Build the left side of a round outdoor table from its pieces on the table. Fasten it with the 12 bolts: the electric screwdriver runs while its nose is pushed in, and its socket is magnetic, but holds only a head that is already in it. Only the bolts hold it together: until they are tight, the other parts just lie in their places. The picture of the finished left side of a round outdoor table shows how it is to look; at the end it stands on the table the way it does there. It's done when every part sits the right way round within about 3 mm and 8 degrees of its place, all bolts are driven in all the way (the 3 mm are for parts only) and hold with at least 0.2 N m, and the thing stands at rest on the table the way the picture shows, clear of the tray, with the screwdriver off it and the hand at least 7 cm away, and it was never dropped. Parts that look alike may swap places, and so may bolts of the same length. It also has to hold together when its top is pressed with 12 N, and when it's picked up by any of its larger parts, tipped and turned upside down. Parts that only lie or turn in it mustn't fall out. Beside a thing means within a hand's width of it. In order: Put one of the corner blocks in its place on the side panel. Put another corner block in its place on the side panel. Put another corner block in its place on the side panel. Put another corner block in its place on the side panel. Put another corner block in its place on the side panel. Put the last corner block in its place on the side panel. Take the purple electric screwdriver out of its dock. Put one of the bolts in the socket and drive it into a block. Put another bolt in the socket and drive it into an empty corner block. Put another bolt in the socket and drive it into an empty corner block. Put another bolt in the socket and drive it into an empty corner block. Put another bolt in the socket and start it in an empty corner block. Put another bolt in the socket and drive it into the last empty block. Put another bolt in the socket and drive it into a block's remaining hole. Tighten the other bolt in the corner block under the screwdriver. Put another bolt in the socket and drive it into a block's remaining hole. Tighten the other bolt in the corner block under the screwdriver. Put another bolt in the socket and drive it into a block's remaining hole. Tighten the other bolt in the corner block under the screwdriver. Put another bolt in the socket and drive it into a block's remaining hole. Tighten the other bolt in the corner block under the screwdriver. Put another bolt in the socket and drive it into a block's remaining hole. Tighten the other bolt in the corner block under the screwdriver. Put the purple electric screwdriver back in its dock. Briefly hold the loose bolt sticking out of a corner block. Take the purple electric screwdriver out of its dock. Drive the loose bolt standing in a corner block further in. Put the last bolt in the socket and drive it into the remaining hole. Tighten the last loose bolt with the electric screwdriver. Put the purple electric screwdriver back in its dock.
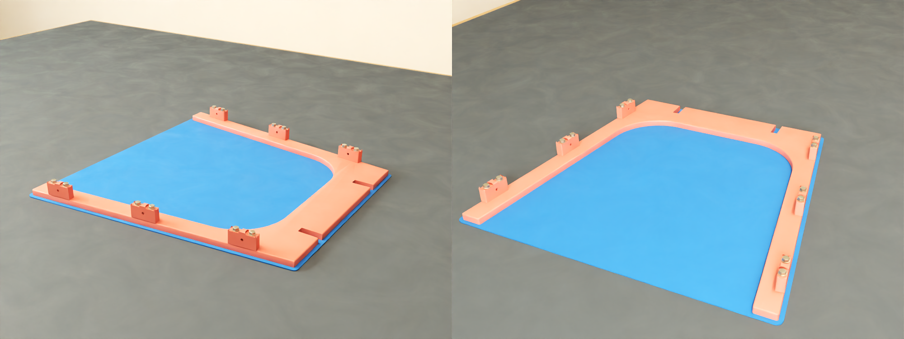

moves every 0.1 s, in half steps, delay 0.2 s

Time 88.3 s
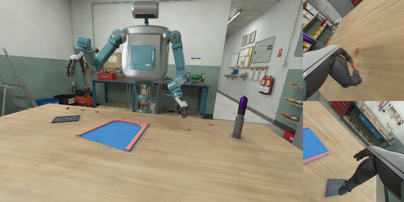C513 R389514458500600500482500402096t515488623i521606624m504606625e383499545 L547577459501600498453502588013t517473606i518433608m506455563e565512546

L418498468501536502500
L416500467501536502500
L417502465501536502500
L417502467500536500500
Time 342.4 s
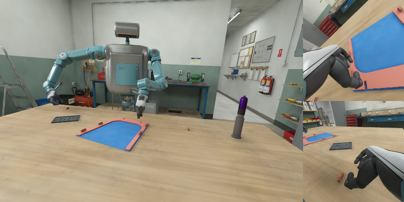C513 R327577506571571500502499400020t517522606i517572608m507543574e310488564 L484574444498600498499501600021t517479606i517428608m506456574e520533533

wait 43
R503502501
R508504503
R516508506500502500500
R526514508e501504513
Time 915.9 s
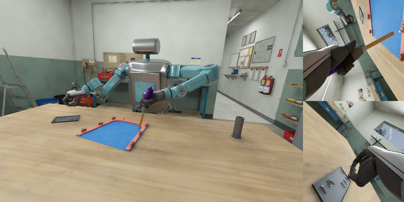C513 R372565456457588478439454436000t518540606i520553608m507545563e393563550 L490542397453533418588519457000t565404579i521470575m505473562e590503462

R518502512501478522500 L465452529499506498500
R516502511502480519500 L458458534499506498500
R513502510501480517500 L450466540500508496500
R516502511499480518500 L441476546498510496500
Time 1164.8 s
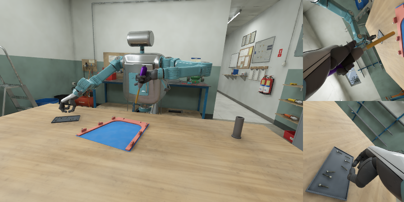C513 R363580465499600491401498488000t518537607i519558608m506543574e378536546 L477517433427525436568517429000t565404579i521471574m505473562e587498483

R498520481500498500500
R497526479
R497524484
R499518492
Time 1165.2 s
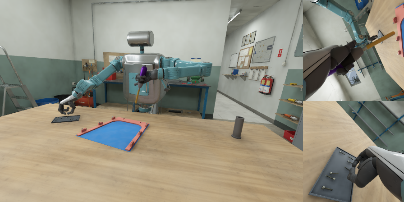C513 R363584462499600491401498487000t518537607i519558608m506543574e381536543 L477517433427525436568517429000t565404579i521471574m505473562e587498483

R499510498
hold
hold
hold
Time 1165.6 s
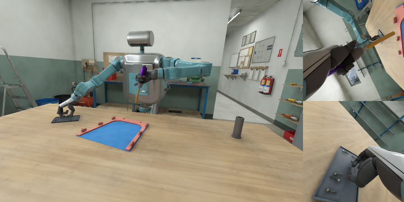C513 R363586461499600491401498487000t518537607i519558608m506543574e382536542 L477517433427525436568517429000t565404579i521471574m505473562e587498483

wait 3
R500502500
R500506500
R500508500
R500508500
R500508500
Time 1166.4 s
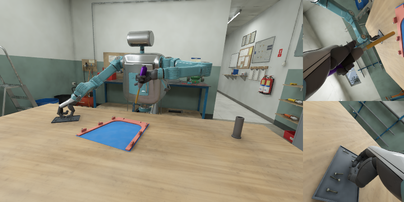C513 R363587461499600491401498487000t518537607i519558608m506543574e382537542 L477517433427525436568517429000t565404579i521471574m505473562e587498483

R501506502
R501504502
R498500501
Ri500499500
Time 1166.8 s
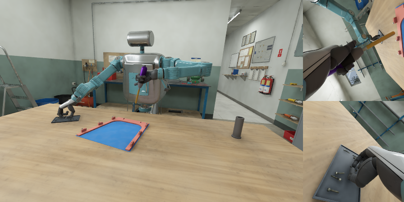C513 R363588461499600491401498487000t518537606i519558608m506543574e382537542 L477517433427525436568517429000t565404579i521471574m505473562e587498483

Rt500499500
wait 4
Rt500504500i501495500
hold
R500502500t500504500i500495500
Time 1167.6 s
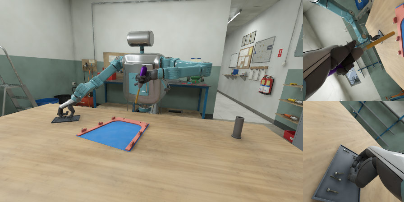C513 R362588461499600491401498487000t518537606i519556608m506543574e382537542 L477517433427525436568517428000t565404579i521471574m505473562e587498483

Rt500504500
Rt500500499i500498499
R501504502t500502498i501497498m500500497
hold
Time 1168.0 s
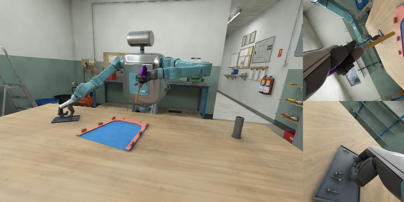C513 R362588461499600491401498487000t518540607i519553608m506544574e382537542 L477517433427525436568517429000t565404579i521471574m505473562e587498483

Rt500503498i500496498m500500497
Ri500496498m500500497
Rt501504498m500500497
Rt501505498i501495498m500500497
Ri501495497m500500497
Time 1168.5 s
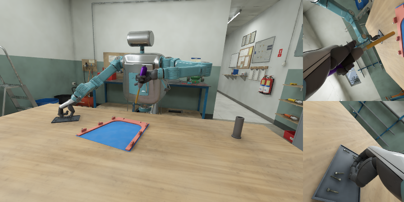C513 R362588461499600491401498487000t518539606i519552608m506544570e382537542 L477517433427525436568517429000t565404579i521471574m505473562e587498483

Rm500500497
Rm500500497e525524502
Rm500500497
hold
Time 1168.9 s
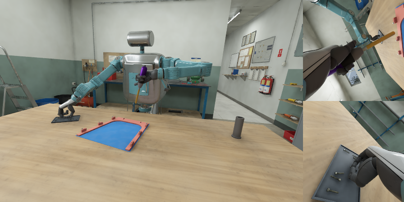C513 R362588461499600491401498487000t518539606i519552608m507544566e384539542 L477517433427525436568517429000t565404579i521471574m505473562e587498483

R500500500m500501498
R500496500
R500492500
R500486500
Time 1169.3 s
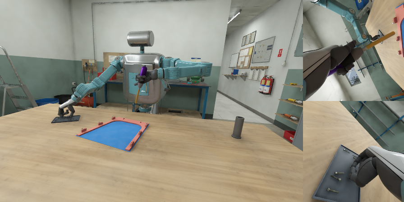C513 R363588461499600491401498487000t518540606i519552608m507544564e385540542 L477517433427525436568517428000t565404579i521471574m505473562e587498483

R500486500
R498488501
R498490501
R499492498
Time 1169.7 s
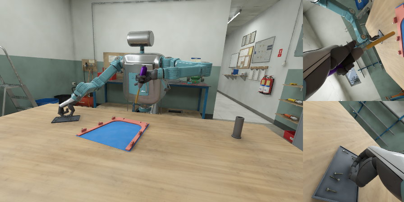C513 R363586461499600491401498487000t518540606i519552608m507545563e385539542 L477517433427525436568517428000t565404579i521471574m505473562e587498483

hold
R500500500
Ri501494497
hold
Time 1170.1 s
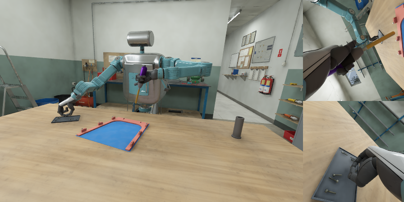C513 R362585461499600491401498487000t518539606i519552608m507545563e385539542 L477517433427525436568517429000t565404579i521471574m505473562e587498483

hold
Rt500506497
hold
hold
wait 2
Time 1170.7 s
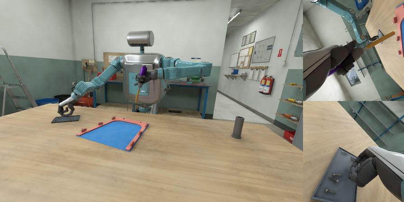C513 R362585461499600491401498487000t518539606i519552608m507545563e385539542 L477517433427525436568517429000t565404579i521471574m505473562e587498483

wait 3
R500498500
R500494500
R501486502500498500500
R505478502502494504500
R510472502501490508500
R514466502501486513500
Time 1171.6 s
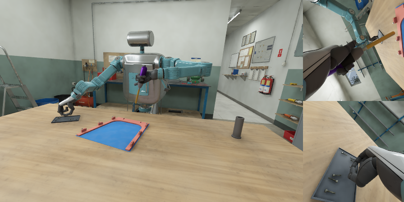C513 R363583461499600491401498486000t518539606i519552608m507545563e384539543 L477517433427525436568517428000t565404579i521471574m505473562e587498483

R519464504504480518500
R522466506503476523500
R523468507504474524500
R523470507505472526500
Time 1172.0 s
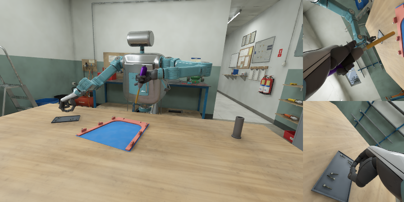C513 R366575462489599492405487473000t518539606i519552608m507545563e382539545 L477517433427525436568517428000t565404579i521471574m505473562e587498483

R525474507505472526500
R525478507504474524500
R526480508504474524500
R524484509504472524500
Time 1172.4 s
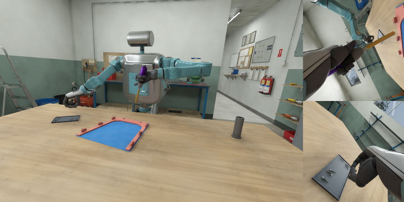C513 R370569463471595491416471454000t518539606i519552608m507545563e379539548 L477517433427525436568517428000t565404579i521471574m505473562e587498483

R524488509504472524500e482492514 L498498501
R523494507504472524500 L489498505501502497500
R525498507505474526500 L477500512499504498500
R523502507505474526500 L459498520498506496500
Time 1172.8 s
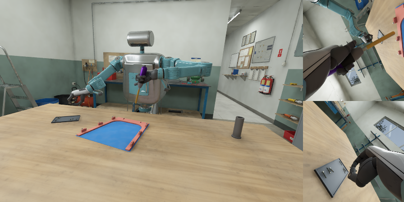C513 R375565465456589487434458437000t518539606i519552608m507545563e376538551 L477517433427525436568516428000t565404579i521471574m505473562e587498482

R523500507504472524500 L440498529499508494500
R521502508504472524500 L422496537499512494500
R521502508502472525500 L411496542497514493500
R521502508502472525500 L408492543497514493500
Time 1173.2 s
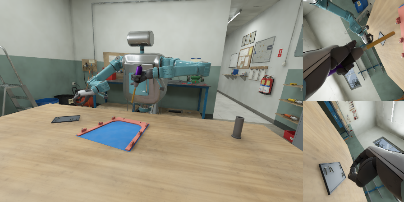C513 R379565466443580479457450425000t518539606i519552608m507545563e373538555 L466517438424526440564514425000t565404579i521471574m505473562e580498476

R524502509504474524500 L408490545497514493500
R522502510504474524500e483488512 L409494547497514493500
R521502508504472524500 L410496544497514493500
R521502508504472524500 L409498542499514492500
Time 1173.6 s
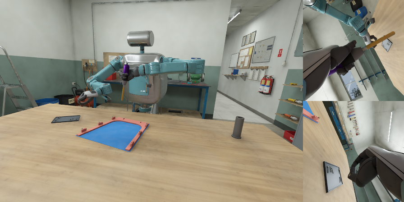C513 R384565467434569469483447417000t518539606i519552608m507545563e370536558 L446516448420528448556508418000t565404579i521471575m505473562e564493467

R524502509505472526500 L409498542498514490500
R522502510505472526500 L409496542496514491500
R522502510504472524500 L411494542497512493500
R520504511502474525500 L412494543497512493500
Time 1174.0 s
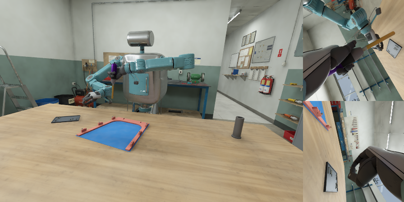C513 R388565468430557457511449415000t518540606i519552608m507545563e367534561 L426516457416532456548503412000t565404579i521471575m505473562e544486461

R522504510502472525500 L412496543497514493500
R521502508504472524500 L417500539497514493500
R519500509504472524500e484480507 L427504532498510495500
R520500511504472524500 L447508524498508496500
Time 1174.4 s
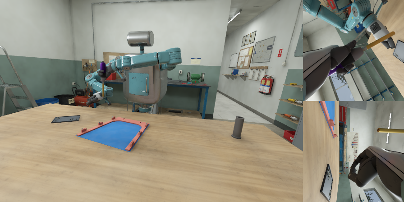C513 R393565470431545444538456419000t517540606i519552608m507545563e364532564 L406515466414534463539498408000t565404579i521471574m505473562e524482461

R522500510504472524500 L465512515500506496500
R521498508505474526500 L482512508
R519496509505474526500 L493510503
R517496510504472524500 L500506500500500500500
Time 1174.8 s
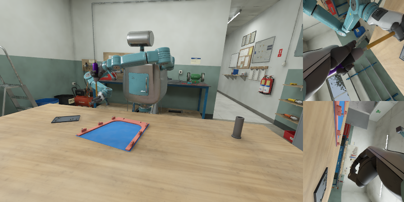C513 R398565472436534431561468428000t517540606i519552608m507545563e361528566 L396518471413537468534496406000t565404579i521471575m505473562e514484463

R517496510504472524500
R517494508502472525500e485470505
R517492508504472524500
R515492509503476523500
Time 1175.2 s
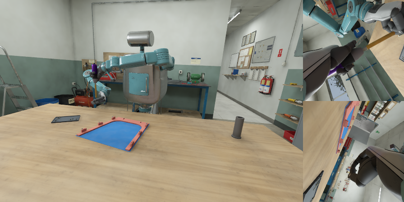C513 R402563473446525420579484441000t517540606i519552608m507545563e357523568 L395519471413536467534496406000t565404579i521471574m505473562e514485463

R512494508504480518500
R509496505503486512500 L500498500
R507498501501492508500
R504500500500496504500
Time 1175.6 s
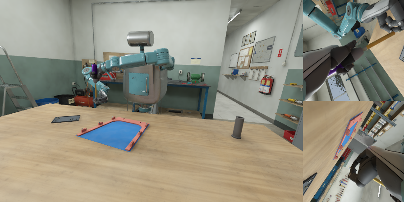C513 R406562474456520412589498455000t517540606i519552608m507545563e355518569 L395519471413536467534496406000t565404579i521471574m505473562e514485463

hold
hold
hold
hold
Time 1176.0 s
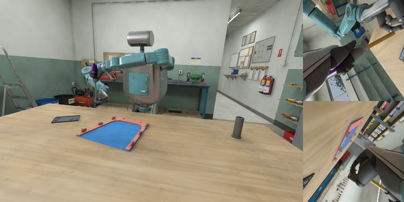C513 R407562474458519411591500458000t517540606i519552608m507545563e355518569 L395519471413536467534496406000t565404579i521471574m505473562e514485463

Rt500505497
hold
hold
hold
hold
hold
hold
hold
hold
hold
hold
hold
hold
hold
hold
Ri501494496
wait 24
L500504500
L499508503
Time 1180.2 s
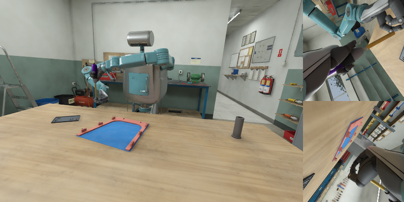C513 R407562474458519411591500457000t517540606i519552608m507545563e355518569 L395519471413536467534496406000t565404579i521471574m505473562e514485463

L499510503
L499510503
L500510500
L500508500
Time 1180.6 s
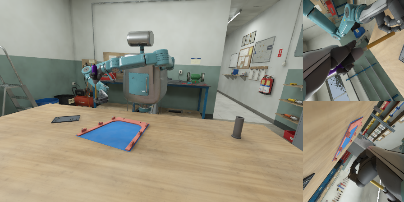C513 R407562474458519411591500457000t517540606i519552608m507545563e355518569 L395521471413536467534496406000t565404579i521471574m505473562e514486463

R501498502 L501506502
L501506502
hold
L500502500
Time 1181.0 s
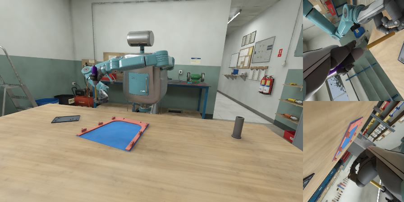C513 R407561475458519411591500458000t517540606i519552608m507545563e355518569 L395523472413536468534496406000t565404579i521471574m505473562e513488463

L500498500
hold
hold
hold
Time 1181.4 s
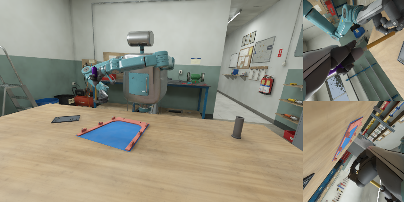C513 R407561475458519411591500457000t517540606i519552608m507545563e355518569 L395523472413536467534496406000t565404579i521471574m505473562e513488463

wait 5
L499500498
L499502498
hold
L500500500
L500500500
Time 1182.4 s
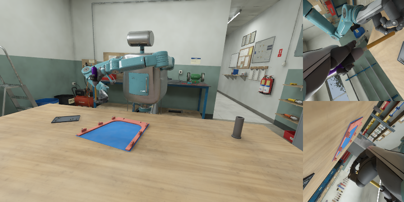C513 R407561475458519411591500457000t517540606i519552608m507545563e355518569 L395523471413536467534496406000t565404579i521471574m505473562e513488463

hold
L500500500
L500502500
hold
L500498500
hold
Rt500505498
